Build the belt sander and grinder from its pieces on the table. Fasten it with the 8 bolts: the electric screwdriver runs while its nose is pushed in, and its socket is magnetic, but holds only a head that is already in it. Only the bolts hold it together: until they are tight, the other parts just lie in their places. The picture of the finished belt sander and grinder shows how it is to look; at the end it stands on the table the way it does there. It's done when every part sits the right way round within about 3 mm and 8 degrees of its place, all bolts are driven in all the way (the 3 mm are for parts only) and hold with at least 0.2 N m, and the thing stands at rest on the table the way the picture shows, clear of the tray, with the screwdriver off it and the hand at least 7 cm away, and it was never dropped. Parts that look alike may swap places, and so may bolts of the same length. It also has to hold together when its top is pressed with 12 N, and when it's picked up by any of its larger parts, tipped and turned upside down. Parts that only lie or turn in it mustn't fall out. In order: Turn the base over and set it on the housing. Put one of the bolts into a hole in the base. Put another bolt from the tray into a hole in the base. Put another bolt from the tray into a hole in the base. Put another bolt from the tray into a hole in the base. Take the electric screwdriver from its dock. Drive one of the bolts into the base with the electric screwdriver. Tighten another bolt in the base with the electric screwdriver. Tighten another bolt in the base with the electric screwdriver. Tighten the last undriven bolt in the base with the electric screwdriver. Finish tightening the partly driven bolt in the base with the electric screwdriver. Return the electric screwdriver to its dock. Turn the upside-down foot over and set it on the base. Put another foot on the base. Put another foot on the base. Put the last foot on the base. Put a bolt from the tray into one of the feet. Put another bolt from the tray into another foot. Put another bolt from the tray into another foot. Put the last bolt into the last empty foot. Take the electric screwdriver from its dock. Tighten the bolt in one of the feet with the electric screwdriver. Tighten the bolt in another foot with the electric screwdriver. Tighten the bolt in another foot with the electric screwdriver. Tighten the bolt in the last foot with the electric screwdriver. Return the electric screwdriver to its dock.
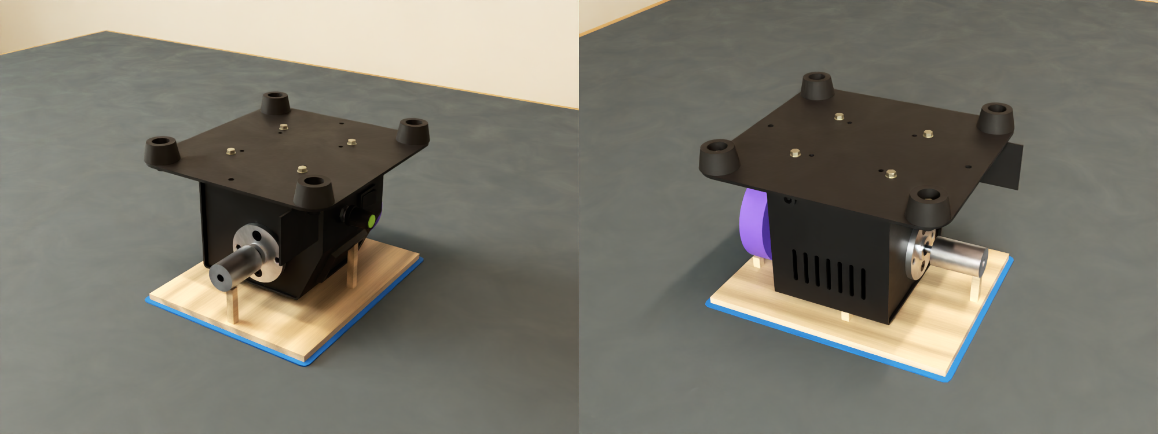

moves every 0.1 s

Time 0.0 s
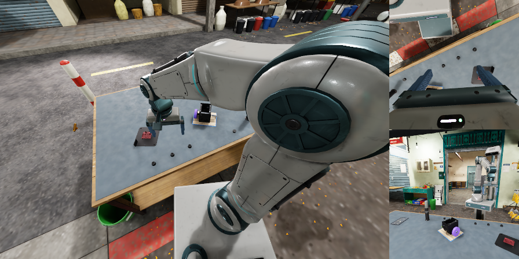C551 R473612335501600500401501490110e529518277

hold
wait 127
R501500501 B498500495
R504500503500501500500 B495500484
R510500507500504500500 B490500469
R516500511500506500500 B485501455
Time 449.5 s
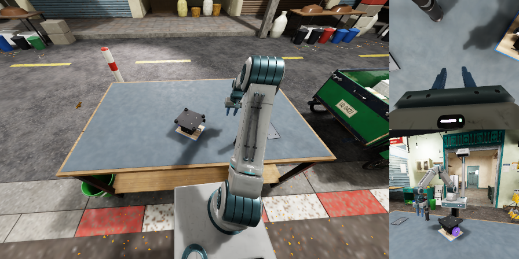C551 R565659410501600502400501504037e548548339

R551514501500501500500
R551512500
R550511500501501500500
R550512500501502500500
R550514502501502499503
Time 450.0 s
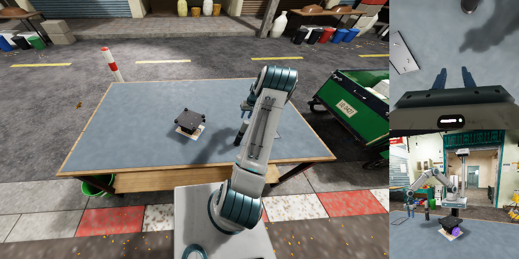C551 R592665411501600502400501507040e562556342

R549516503
R548516502500501500494
R549515500
R548514500501501500495
R545513500
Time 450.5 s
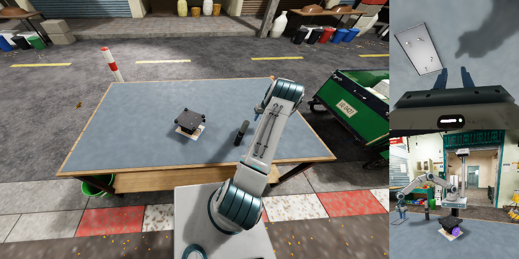C551 R618674411501600503400501508033e577569344

R542513499
R538512500501501499500
R534511500
R530509500
R524508500
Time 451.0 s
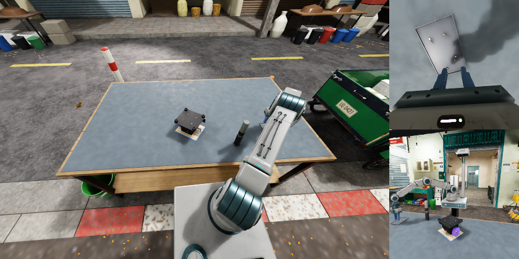C551 R636679411502600504400501509033e587583344

R517509500
R510508500
hold
R501501500
hold
hold
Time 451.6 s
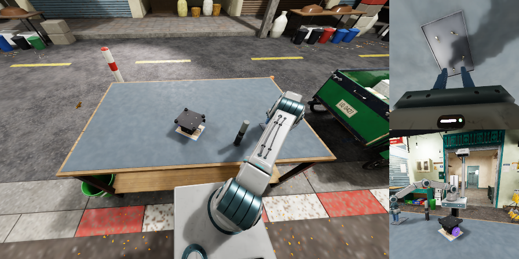C551 R640682411502600504400501509033e590588344

hold
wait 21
R500500500500501500478
R501502499
R501505499500500500500
R501506499
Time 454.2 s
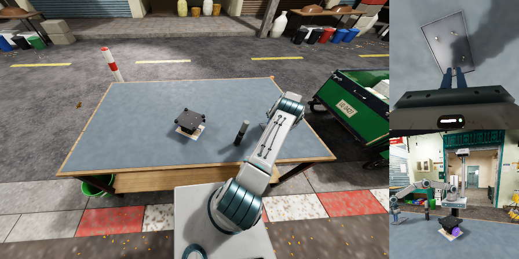C551 R640683411502600504400501510011e590589344

R501505499
R500505499
R500505500
R500505501
R499504501
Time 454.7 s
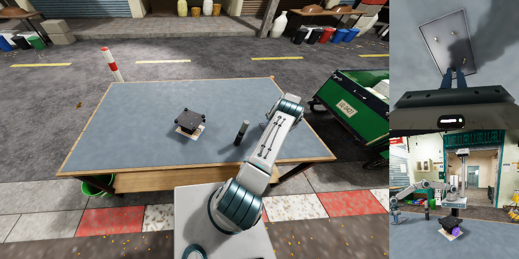C551 R640686411502600504400501510011e590591345

R499504500
R499503500
R500502500
R500501500
R500502500
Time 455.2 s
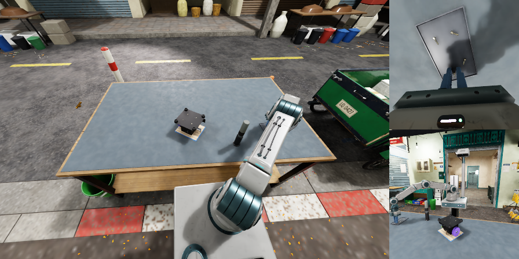C551 R640687411502600504400501510011e590592345

R500502500
R500502500
R500501500
R500502500
hold
R500500500
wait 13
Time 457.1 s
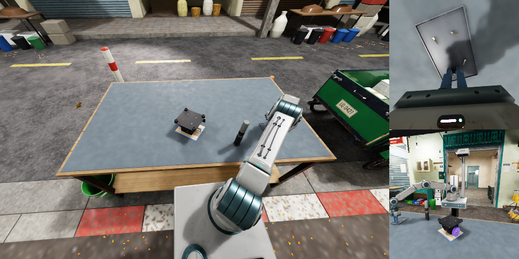C551 R640688411502600504400501510011e591592345

R500500500500500500489
hold
hold
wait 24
R500499499
R501492499
